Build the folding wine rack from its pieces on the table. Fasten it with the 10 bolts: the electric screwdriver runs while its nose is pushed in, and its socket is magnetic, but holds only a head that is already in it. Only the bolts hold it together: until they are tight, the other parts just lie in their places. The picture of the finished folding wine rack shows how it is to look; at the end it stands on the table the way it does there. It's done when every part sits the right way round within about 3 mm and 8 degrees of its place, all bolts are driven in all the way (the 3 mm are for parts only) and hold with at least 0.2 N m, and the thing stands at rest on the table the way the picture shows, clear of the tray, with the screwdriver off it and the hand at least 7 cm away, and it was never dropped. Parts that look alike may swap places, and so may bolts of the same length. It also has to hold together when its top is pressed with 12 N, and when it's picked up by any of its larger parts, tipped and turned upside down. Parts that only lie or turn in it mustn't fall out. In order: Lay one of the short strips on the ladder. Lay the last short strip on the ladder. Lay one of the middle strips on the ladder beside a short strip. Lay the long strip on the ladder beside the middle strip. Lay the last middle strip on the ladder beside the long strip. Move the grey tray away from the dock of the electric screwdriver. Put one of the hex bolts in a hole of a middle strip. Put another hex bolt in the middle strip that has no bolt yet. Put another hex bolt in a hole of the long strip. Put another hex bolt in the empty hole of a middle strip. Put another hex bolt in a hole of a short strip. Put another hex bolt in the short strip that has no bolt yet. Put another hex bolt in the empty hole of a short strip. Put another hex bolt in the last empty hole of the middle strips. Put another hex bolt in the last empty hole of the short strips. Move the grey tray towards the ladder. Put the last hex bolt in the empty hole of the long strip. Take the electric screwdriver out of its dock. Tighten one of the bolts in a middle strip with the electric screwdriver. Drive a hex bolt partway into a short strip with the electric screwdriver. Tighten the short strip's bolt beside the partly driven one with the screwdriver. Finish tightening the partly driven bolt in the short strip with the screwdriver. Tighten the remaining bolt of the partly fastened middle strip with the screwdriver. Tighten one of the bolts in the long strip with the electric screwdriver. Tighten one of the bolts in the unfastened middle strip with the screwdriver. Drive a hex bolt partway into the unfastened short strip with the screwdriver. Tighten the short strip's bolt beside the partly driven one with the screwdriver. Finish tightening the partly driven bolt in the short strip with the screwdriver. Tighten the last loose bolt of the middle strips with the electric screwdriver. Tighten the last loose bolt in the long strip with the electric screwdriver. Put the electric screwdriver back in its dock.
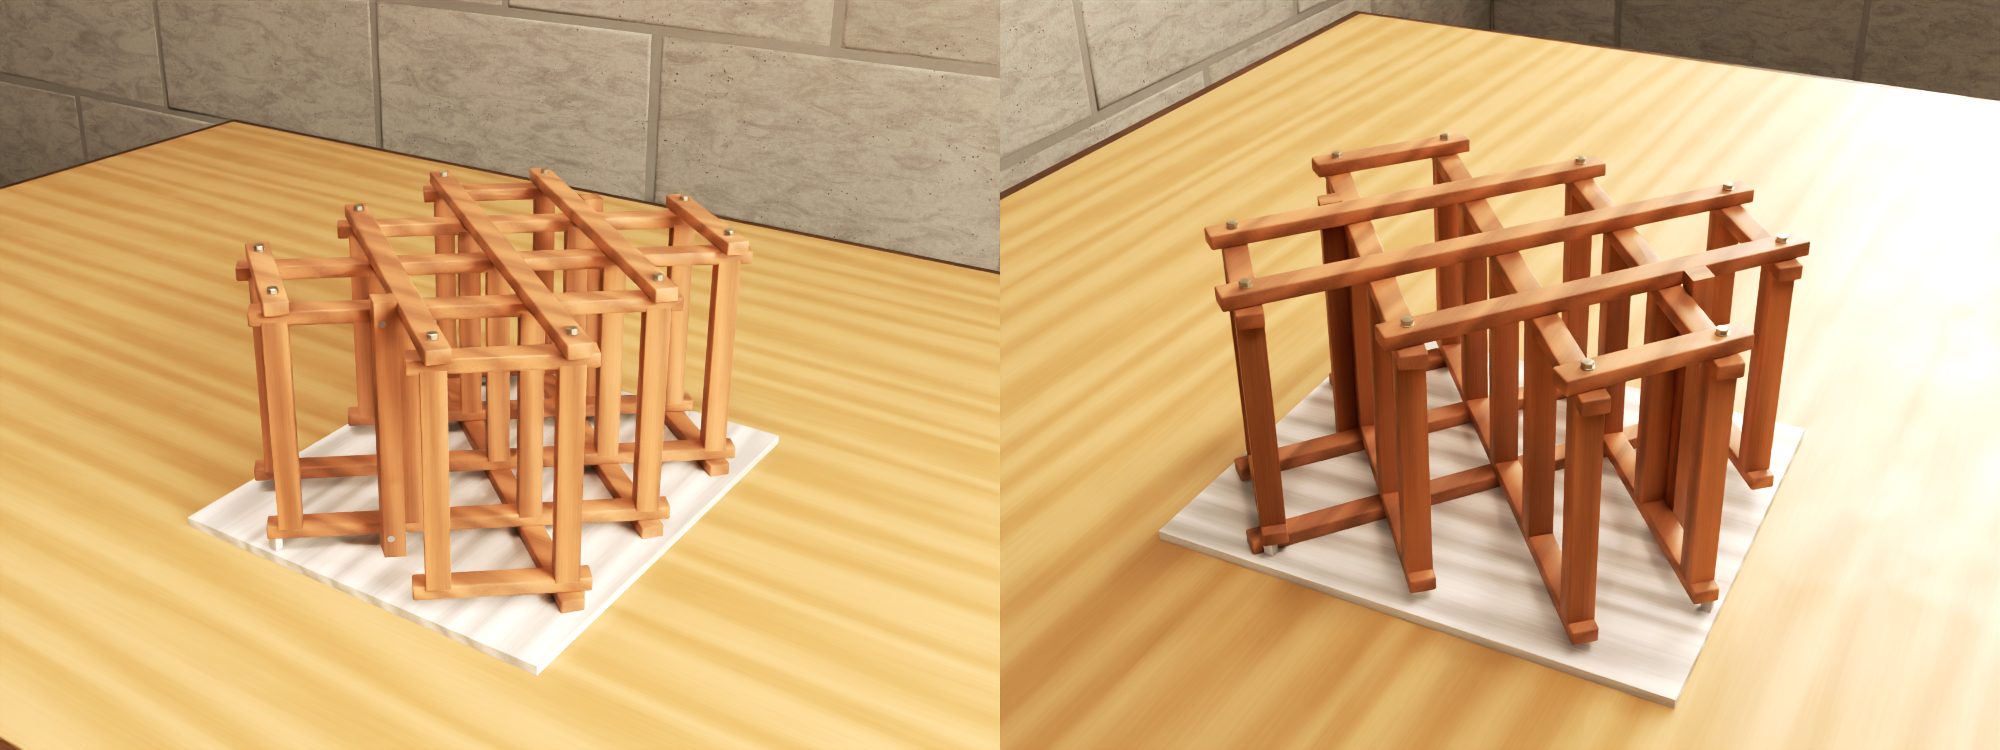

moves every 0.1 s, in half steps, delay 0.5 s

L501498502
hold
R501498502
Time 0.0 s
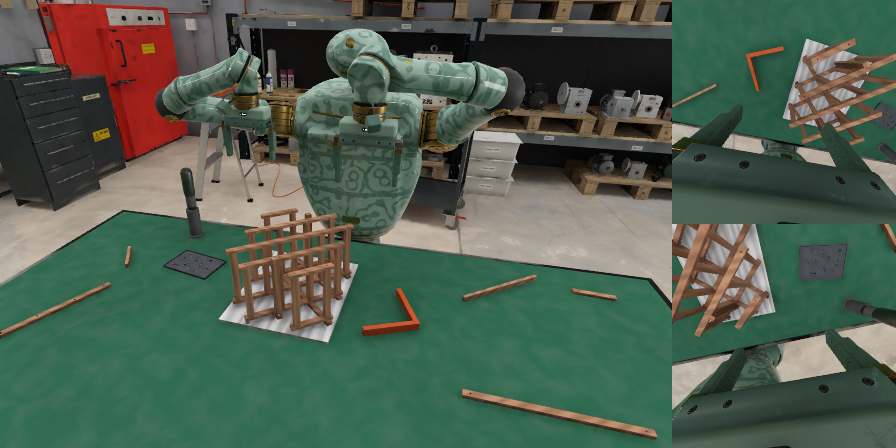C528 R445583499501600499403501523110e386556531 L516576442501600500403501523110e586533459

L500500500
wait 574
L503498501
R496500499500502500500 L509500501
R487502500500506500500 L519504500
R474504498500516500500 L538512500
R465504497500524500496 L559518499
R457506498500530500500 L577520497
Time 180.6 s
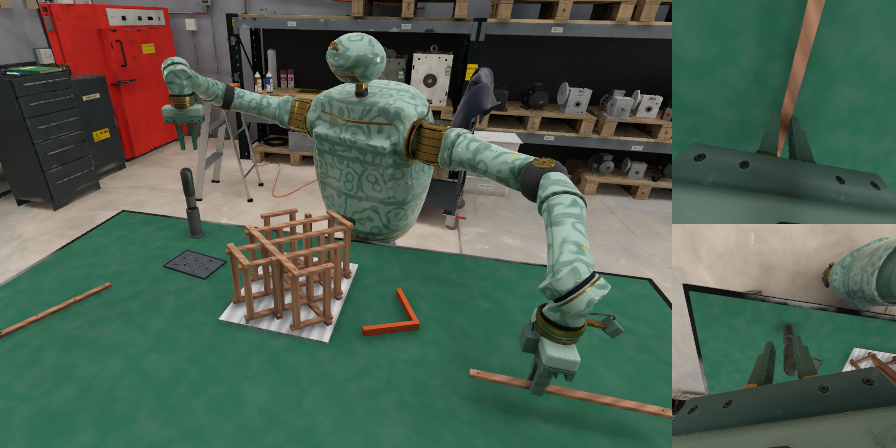C528 R387593545499600500599501515025e403564611 L588641366500600501474501403013e607572435

hold
hold
B502494507
B505482521
B510468537
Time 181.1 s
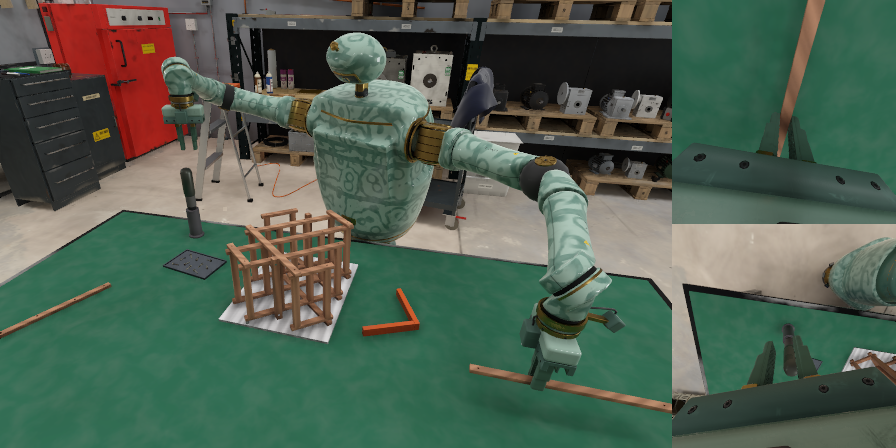C528 R387593545499600500599501515025e403564611 L588640367500600501474501403013e607572435

B514457550
B517449559
B519446564
B519446563
B517450558
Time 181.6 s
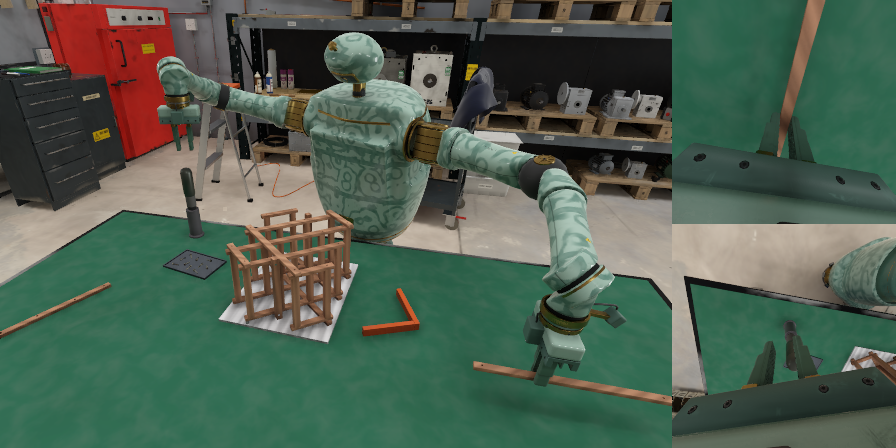C528 R383592540499600500598501519025e399564608 L592640371500600501478501402013e607571439

B514459548
B509471533
B504485517
B501491510
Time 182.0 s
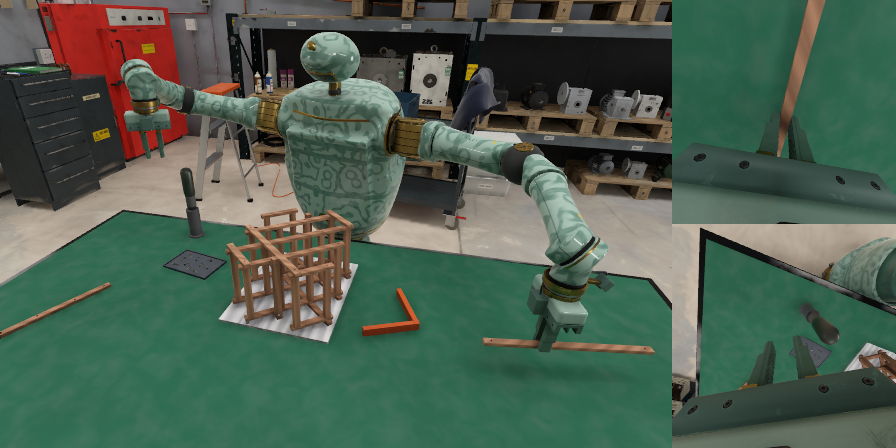C528 R367593521499600500593501536025e372564592 L602639391500600501496501400013e606572459

B499485517
B499472530
B499461542
B499453552
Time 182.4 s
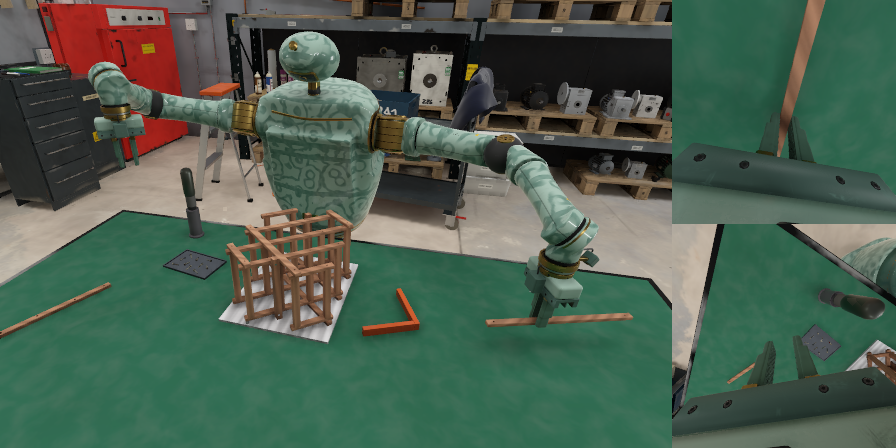C528 R358593506499600500588501547025e352564574 L607640406500600501508501400013e603572476

B499448558
B499444561
B499447558
B499453551
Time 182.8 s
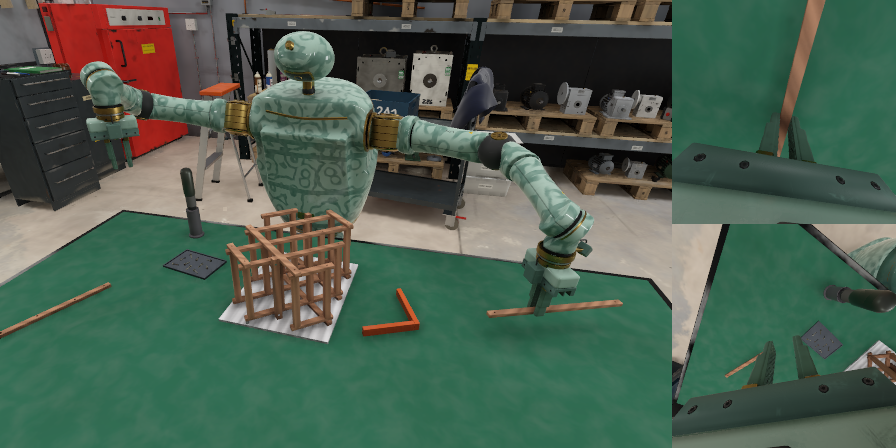C528 R355592500499600500585501553025e345564568 L611640417499600501515501401013e601572485

B499461542
B499472531
B499485516
hold
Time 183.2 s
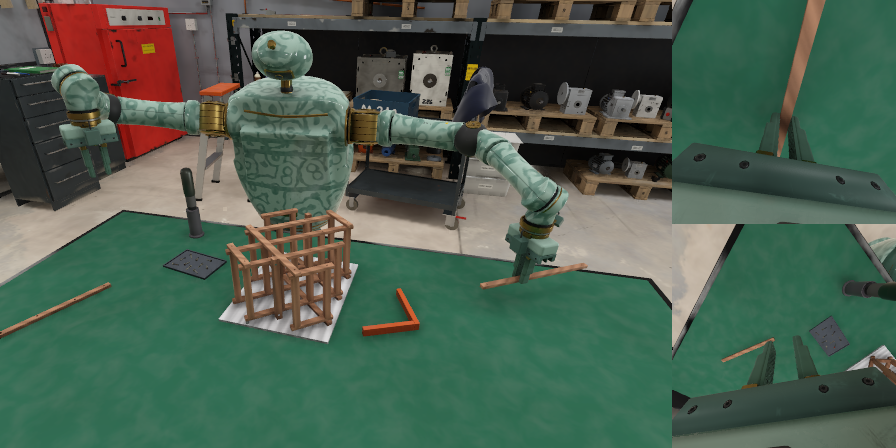C528 R348593485499600499574501567025e327564551 L614640447499600501532501405013e593572512

hold
hold
hold
hold
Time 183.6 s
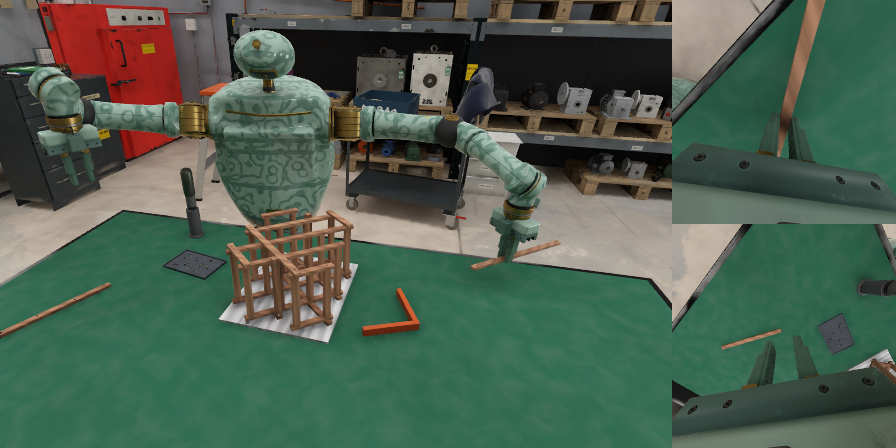C528 R345593474499600499567501575025e316564535 L613639466500600501542501409013e585572531

hold
hold
hold
hold
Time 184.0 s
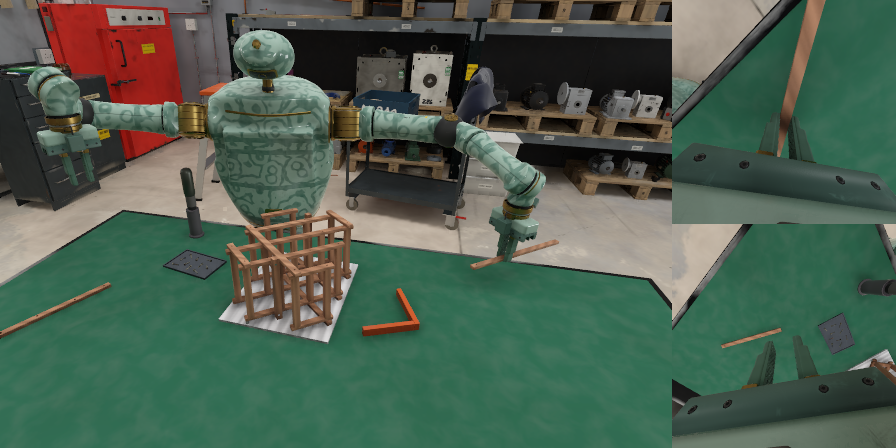C528 R345593473499600499566501575025e315564534 L614640467499600501542501409013e584572532

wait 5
L496498501
L490494501500502500500
L475488500500506500500
L456480500500510500500
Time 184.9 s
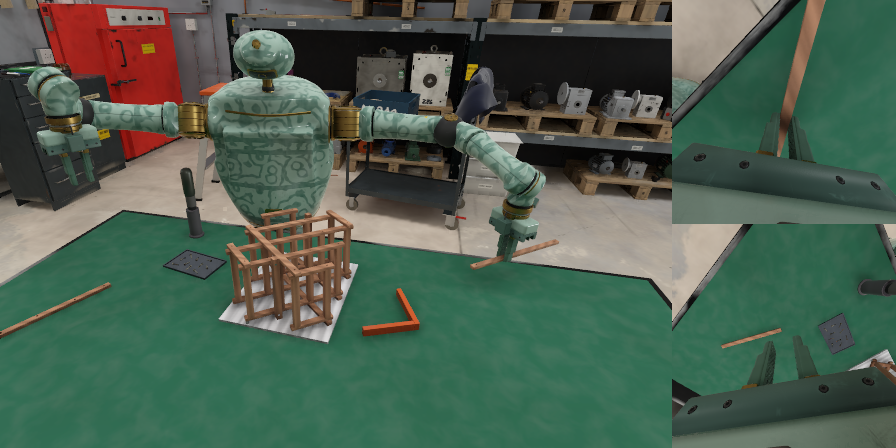C528 R345593474499600499566501575025e315564534 L614640467499600501542501409013e584572532

L437472500500516500500
L423464498500520500500
L415460497501524502500
L406456498501526502500
L405456500501526502500
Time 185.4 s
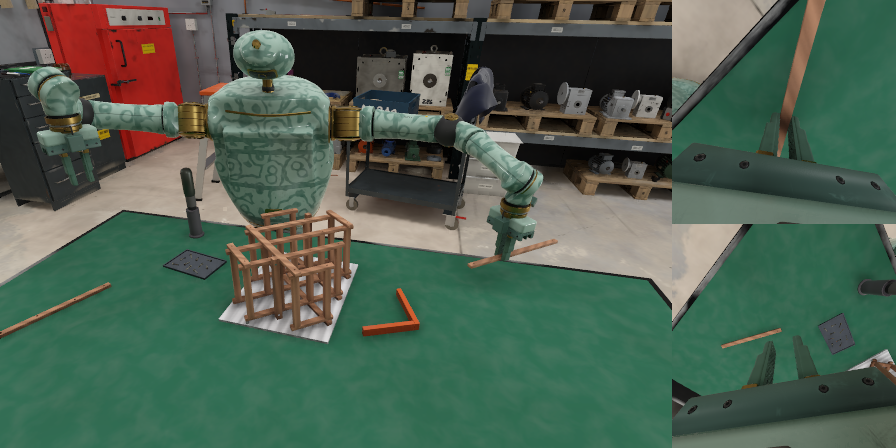C528 R345593474499600499566501575025e315564534 L611638467500600501541501409013e584571533

L405458500501526502500
L404460499503526501500
L404460499503528501500
L404462497501528502500e492476475
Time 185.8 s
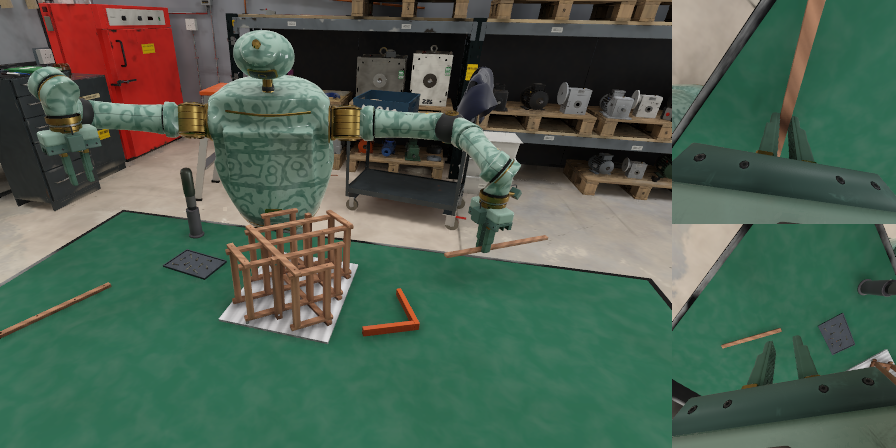C528 R345593474499600499566501575025e315564534 L595632466500600500527500404013e586570538

L404464497501526502500
L402462497500528500500
L403460499500528500500
L406458498501528502500
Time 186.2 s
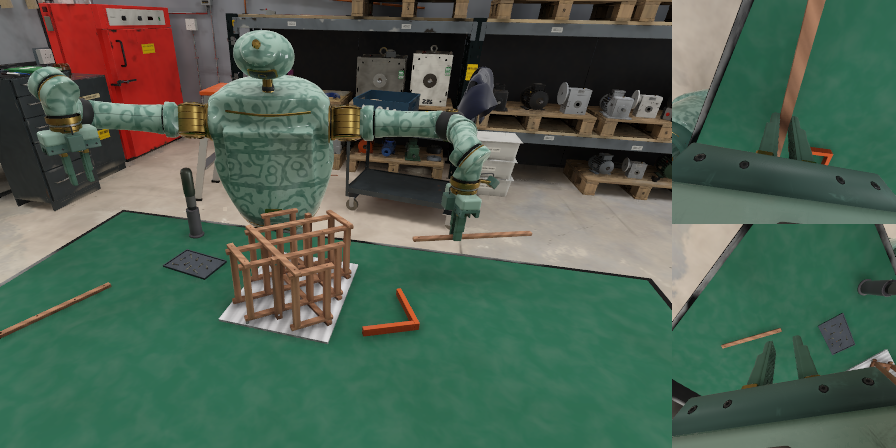C528 R345593474499600499566501575025e315564534 L575623466500600500509500400013e586569538

L411458500501528502500
L413460500501526502500e473462458
Re499504498 L408464497501526502500
L404466497500528500500e460462450
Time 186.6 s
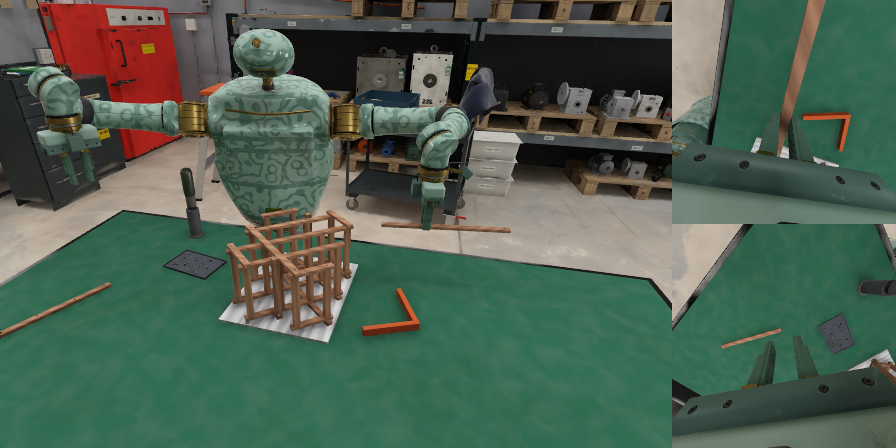C528 R345593474499600499566501575025e315564534 L555615465501600500488500401013e583564532

L403470495500528500500
L403468495500528500500
L404470499501528502500
L402474497499528503500
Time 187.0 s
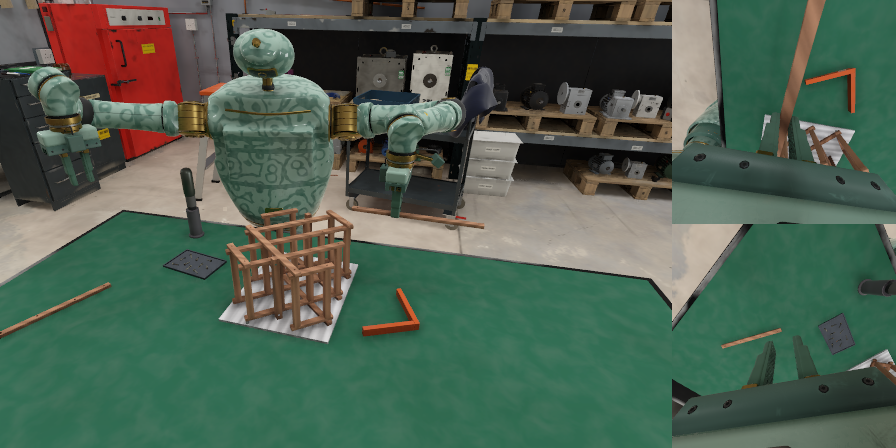C528 R345593473499600499566501575025e315563535 L535606465501600500468501405013e579557523

L399480496499528503500
L400484498500526500500
L402488497500526500500
L403498495499528503500
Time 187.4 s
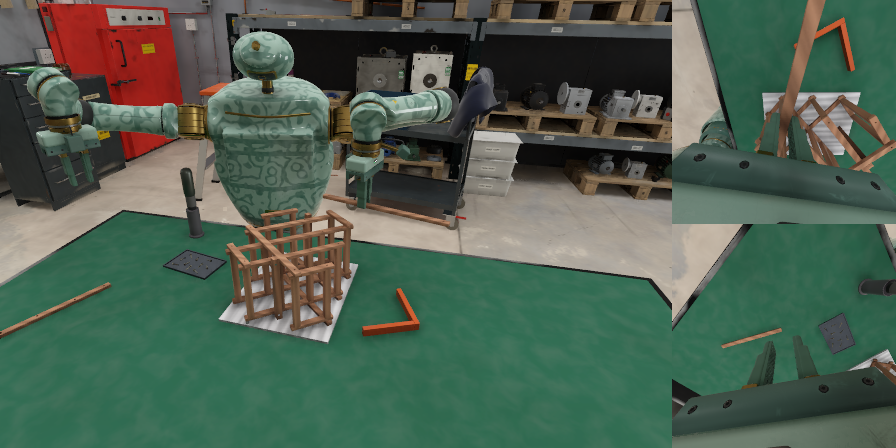C528 R345593473499600499566501575025e315565534 L515600464501600501449501414013e569549512

L405514494499526503500
L418530496498522501500
L437546500498516501500
L460556501499508503500e474540473
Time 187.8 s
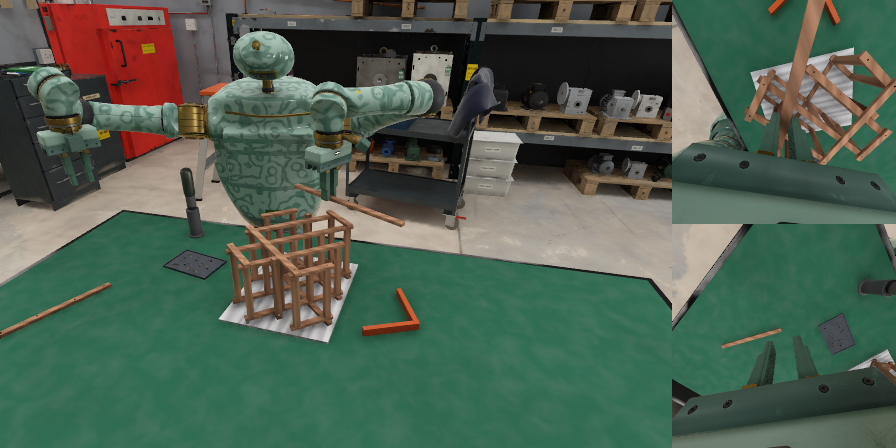C528 R345593473499600499566501575025e315565534 L493595463501600501433501426013e555543501

Re501494502 L483556499
L499544498
L503526501
L503516501500500500500
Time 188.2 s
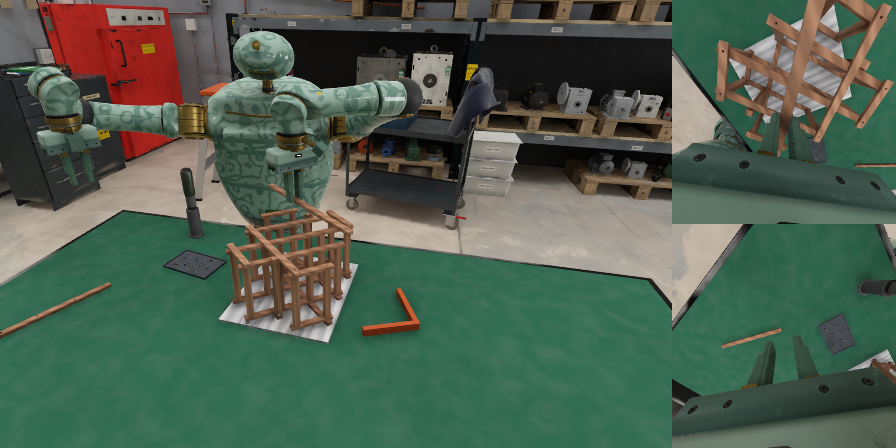C528 R345593473499600499566501575025e315565534 L472599462501600500419501441013e537544490

hold
L500500500
hold
hold
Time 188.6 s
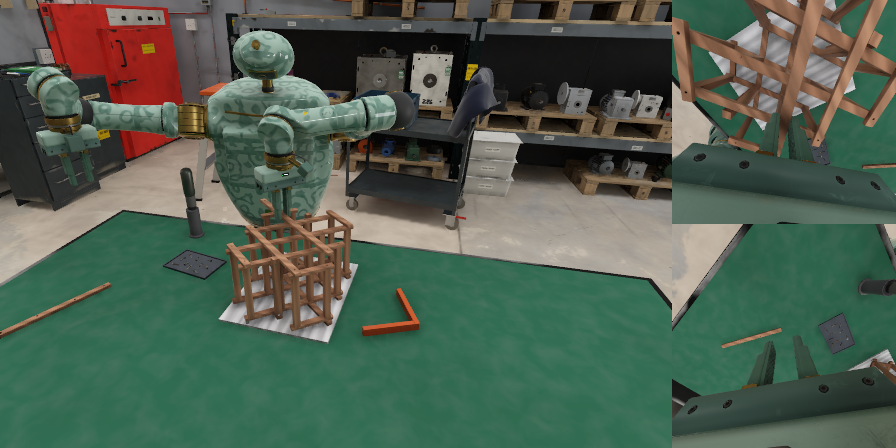C528 R345593473499600499566501575025e315564534 L468609462500600500418500443013e536549488

hold
hold
hold
hold
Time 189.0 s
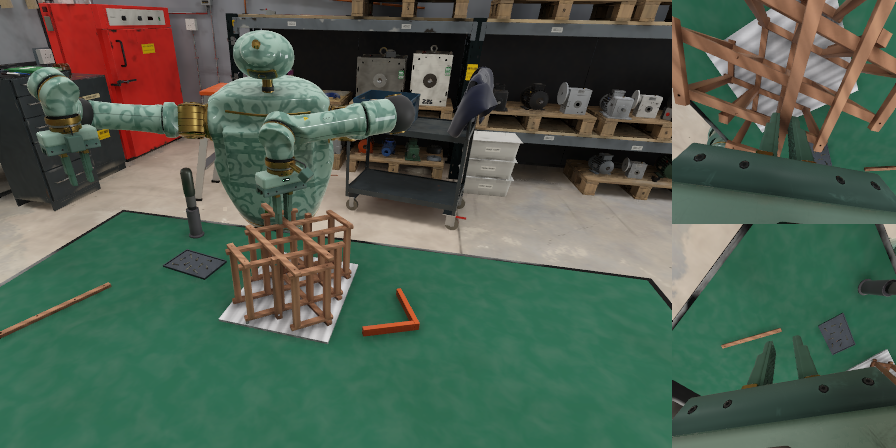C528 R345593473499600499566501575025e315564534 L468611462500600500418500443013e536551488

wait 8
L501502502
L501506502
L501510502
L503510503
L503510503
L501510502e503514497
L499510503
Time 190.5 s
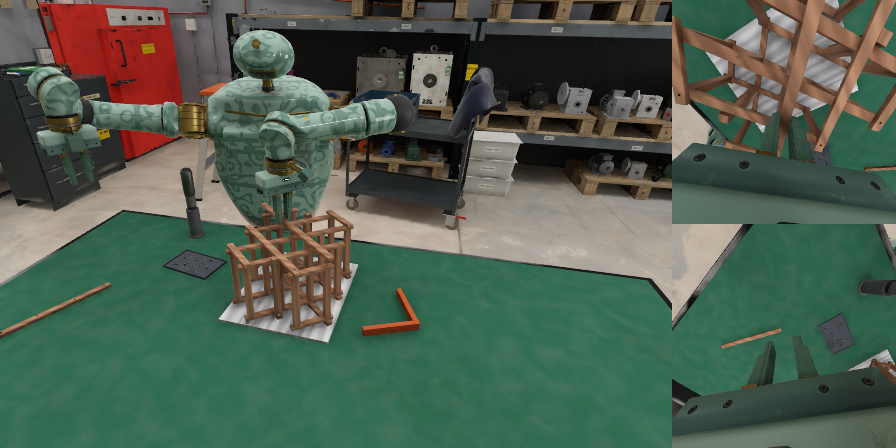C528 R345593474499600499566501575025e315564534 L468611462500600500418500443013e536551488

L499508503
L498504501
L498504501
L500504500
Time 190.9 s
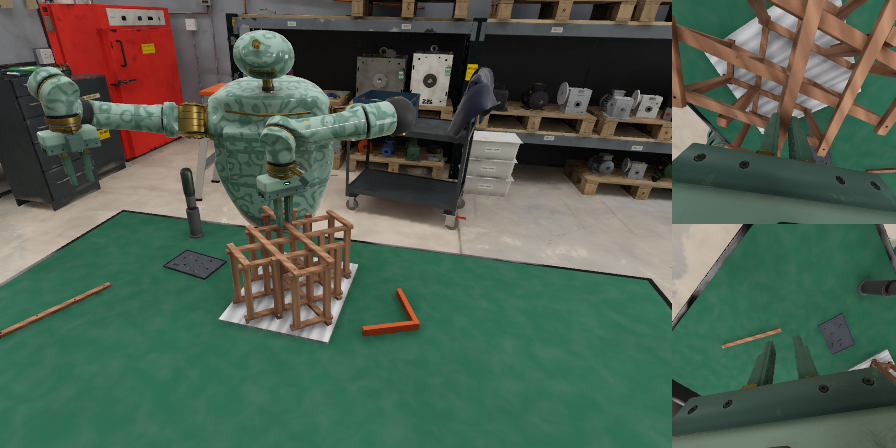C528 R345593474499600499566501575025e315564534 L468614463500600500418500443013e537553487

hold
L501504502
hold
hold
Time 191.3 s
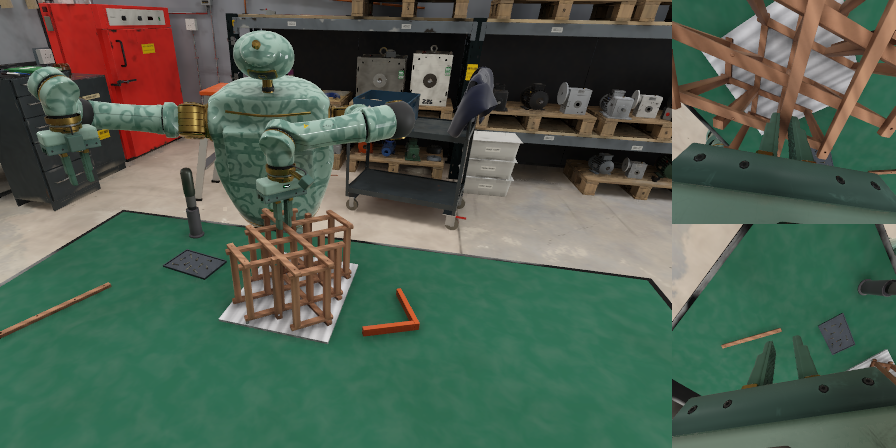C528 R345593474499600499566501575025e315564534 L468615463500600500418500443013e537554487

hold
hold
hold
hold
hold
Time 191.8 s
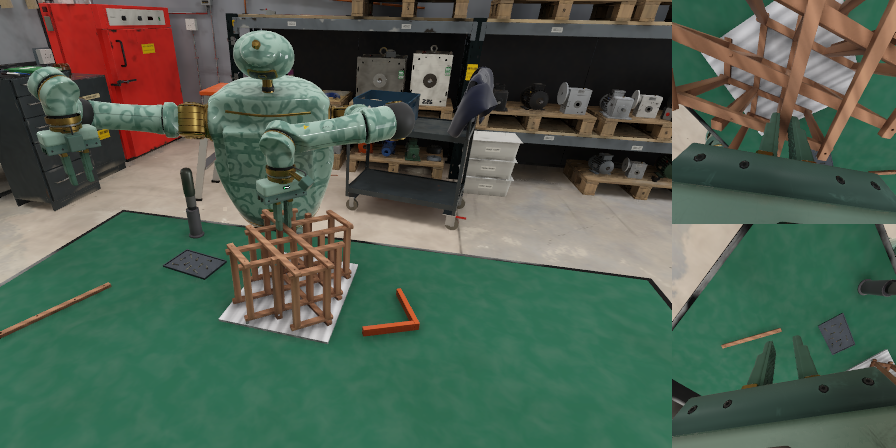C528 R345593474499600499566501575025e315564534 L468616463500600500418500443013e537554487

hold
hold
hold
hold
hold
hold
hold
L501502502500500500514
L501502502500500500513
hold
hold
hold
hold
L500500500
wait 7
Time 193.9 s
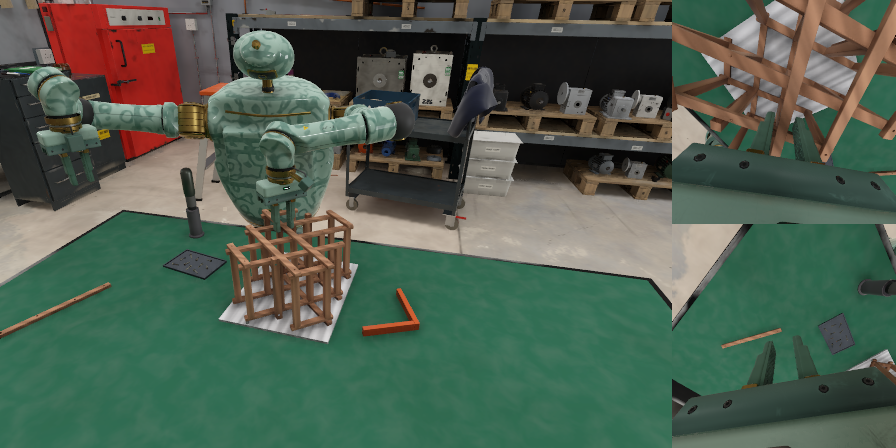C528 R345593474499600499566501575025e315564534 L468616463500600500418500443026e537555486

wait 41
L501498502
R499500498500502500500 L501490502
R497502492500506500504 L501478502
R494506483500516500500 L506458500
R491510473500524500500 L515440501
R490510465500530500500 L540436506
R491512461500534500500 L565442510
R491514461498536501500 L584454512
R491518461498536501503 L593466513
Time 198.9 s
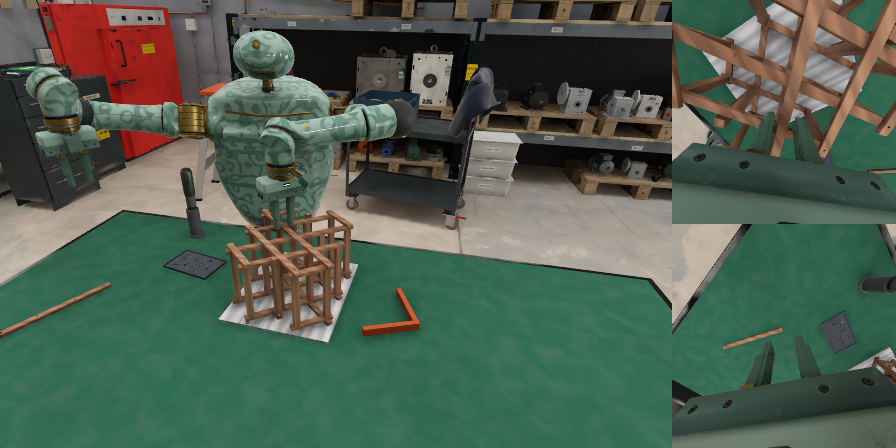C528 R344594471499600500571501571029e315564533 L468612463500600500418500443026e537552487

R489518461498538501500 L596472514
R487518462500538500500 L599476513
R485518463500536500500 L599482513
R485518463498536501504 L599486513
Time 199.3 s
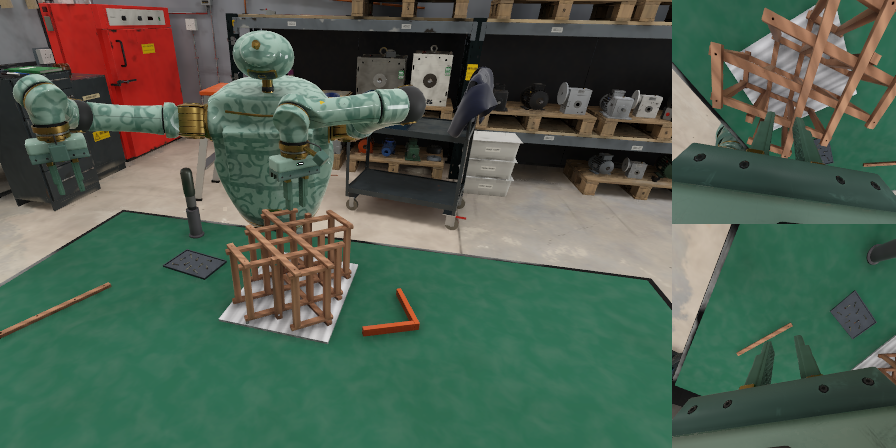C528 R342597463499600500586500552029e317565527 L481600464500600500418500443026e547546495

R487520460499538503500 L600490515e559524556
R488522460499538503500 L602494520
R490524459500538500500 L604494520
R489524461498536501504 L601496517
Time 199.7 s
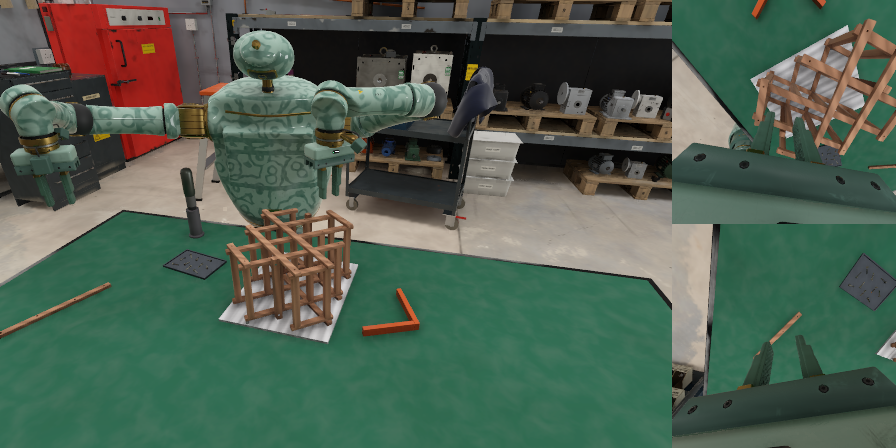C528 R339600456500600501596500529032e319566523 L499595466500600500418499443026e559546503

R488528464498536501500 L596498514
R486534465498536501500 L592502515
R487540462498538501500 L587504513
R488548460500538500500 L582502510
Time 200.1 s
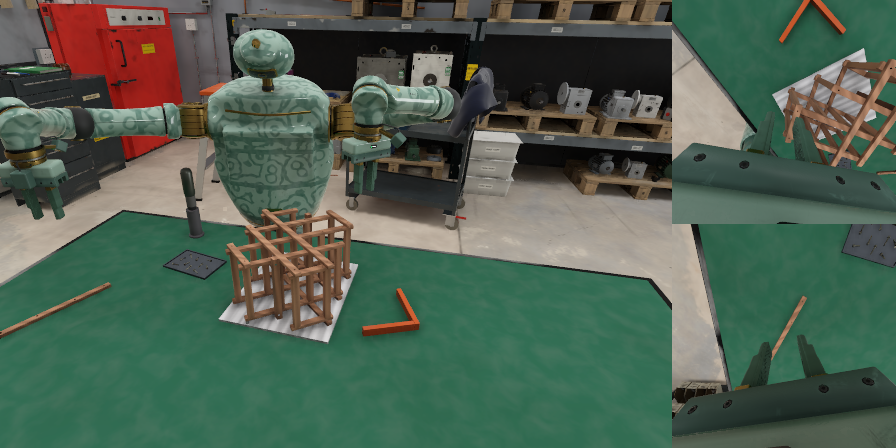C528 R337605447499600501600501501036e323567517 L520593470499600500418499443026e573550516

R490556459500536500500 L566500507
R493564460498534501500 L551500506
R492574463498530501500 L533498504
R491584467498526501500 L518498502
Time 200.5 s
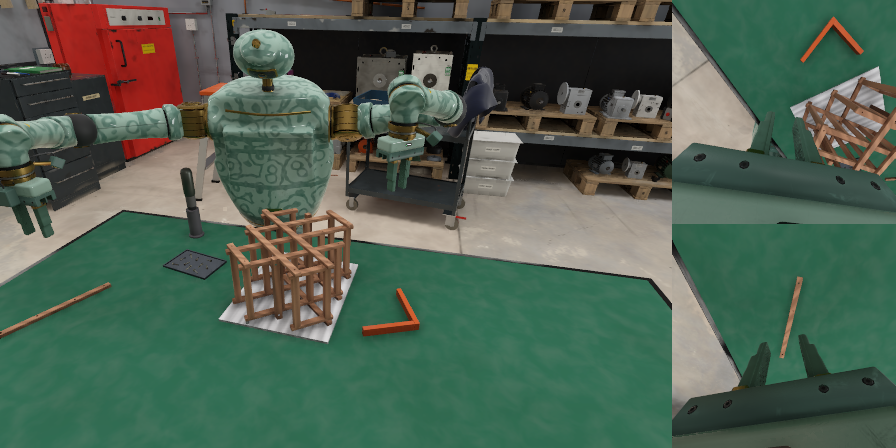C528 R334612439500600501596501474040e327570511 L540593473499600500418499443026e581556529

R494588475499520503500 L509498501
R494584483499512503500
R495568491
R496552499 L499500503
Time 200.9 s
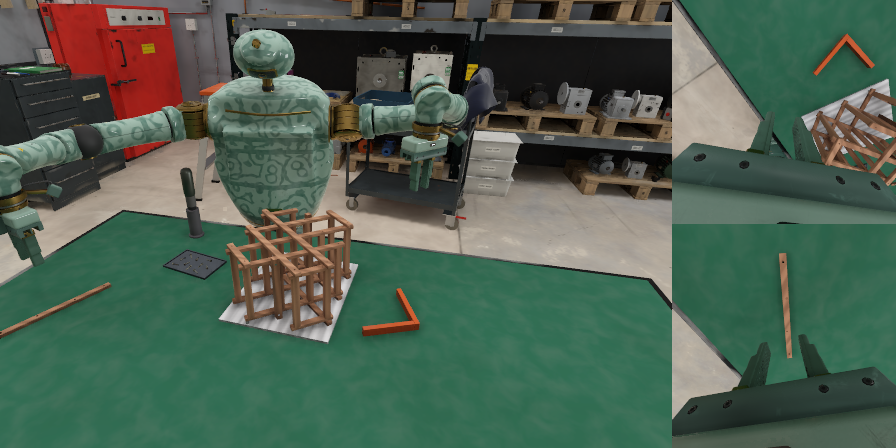C528 R332625430500600501586500449040e333575503 L553593474500600500418500443026e584560536

R499536503
R498520501
R500508500
R500502500
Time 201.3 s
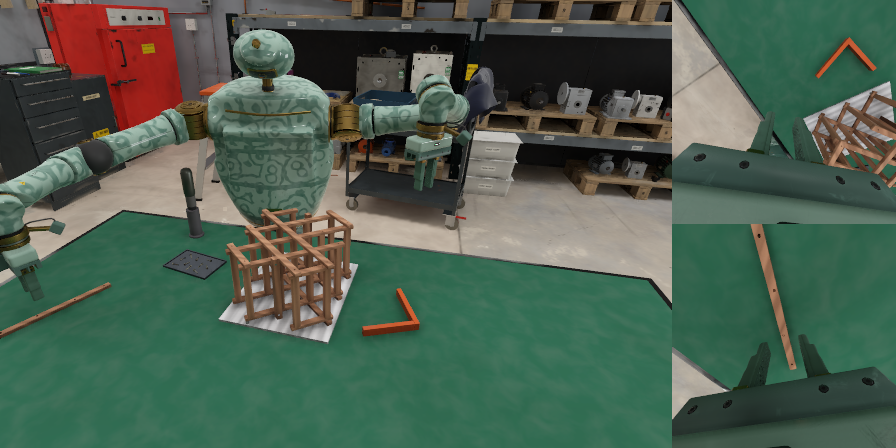C528 R331643426500600502579501438040e341584497 L555593474500600500418500443026e584561537

hold
hold
hold
hold
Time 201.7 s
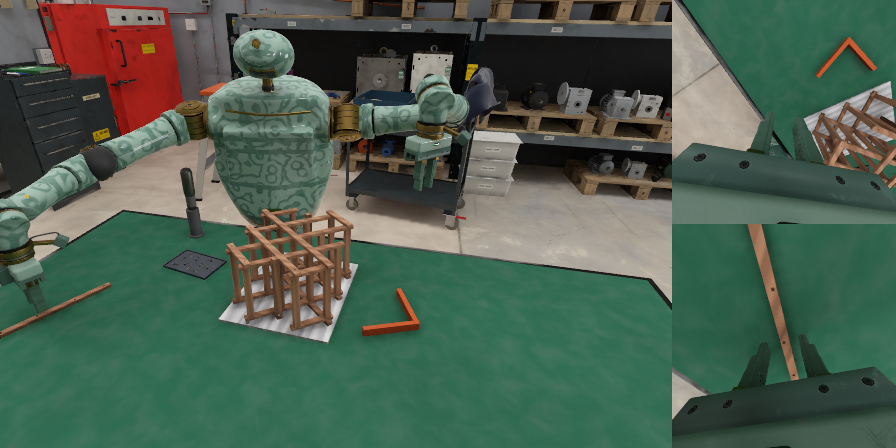C528 R330650426499600501579501439040e343588497 L555593474500600500418500443026e584561537

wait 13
R503498503
R505500509
R506506511
R506512513
R508518510
R504522507
R501520504
